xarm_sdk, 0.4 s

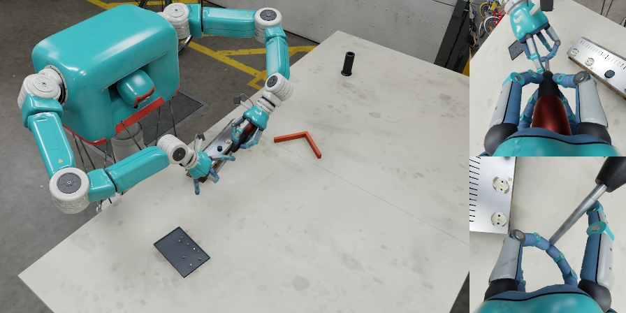R 457 -6 77, 24 56 -79, 92 -40 0, 0, tips 0 -6 109, 75 0 122, 0 6 109, -83 0 119. L 475 88 160, -15 -75 -64, -99 8 14, 22, tips 0 19 121, 18 0 120, 0 -17 120, -18 0 121. Base. Camera 1098 -713 1091, -45 56 -70, 78 63 0
right.set_servo_cartesian([457.1, -5.6, 76.9, -179.8, -37.7, 66.1])
right.set_gripper_position(0)
right.move_thumb(0.0, -6.1, 108.8)
right.move_index(75.1, 0.0, 122.2)
right.move_middle(0.0, 5.5, 108.9)
right.move_ring(-83.2, 0.0, 118.7)
left.set_servo_cartesian([475.0, 87.9, 159.9, 167.6, -48.9, -85.0])
left.set_gripper_position(150)
left.move_thumb(0.0, 18.9, 120.7)
left.move_index(17.8, 0.0, 120.3)
left.move_middle(0.0, -16.8, 120.1)
left.move_ring(-18.0, 0.0, 120.7)
base.move(0.0, 0.0, 0.0)

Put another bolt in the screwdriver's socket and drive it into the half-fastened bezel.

right.set_servo_cartesian([457.1, -4.4, 78.9, -179.9, -37.8, 66.2])
right.move_thumb(0.0, -0.1, 103.8)
right.move_index(74.8, 0.0, 122.4)
right.move_middle(0.0, -3.9, 102.0)
right.move_ring(-85.1, 0.0, 118.1)
left.set_servo_cartesian([476.0, 83.9, 158.7, 161.1, -47.3, -76.2])
left.set_gripper_position(50)
left.move_thumb(0.0, -1.9, 107.8)
left.move_index(-11.1, 6.0, 100.3)
left.move_middle(3.0, 8.3, 103.1)
left.move_ring(11.0, 6.0, 100.0)
base.move(-0.2, 0.0, 0.0)
